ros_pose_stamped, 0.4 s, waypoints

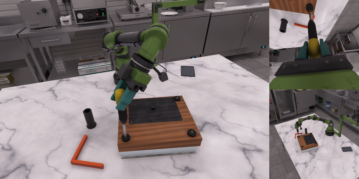R 561 -105 281, 12 -59 -80, 98 20 0, 39. Camera 941 -127 592, -80 16 -58, 23 97 -5
pose: {position: {x: 0.5613, y: -0.1053, z: 0.2810}, orientation: {x: 0.602, y: 0.734, z: -0.199, w: 0.244}}
gripper: {position: 0.0386}

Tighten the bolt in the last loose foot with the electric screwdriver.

pose: {position: {x: 0.5618, y: -0.1051, z: 0.2828}, orientation: {x: 0.603, y: 0.733, z: -0.200, w: 0.242}}
gripper: {position: 0.0287}
